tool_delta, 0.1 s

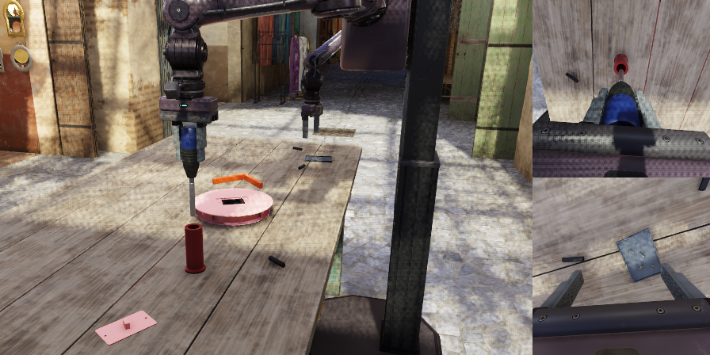R 187 390 1888, 0 100 0, 45 0 89, 110. L -157 244 946, 0 100 0, -96 0 26, 37. Base. Camera 1273, 0 30 96, 100 -1 0

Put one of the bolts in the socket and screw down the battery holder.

R479516515500500529500 L500500499500500500463 B500500500
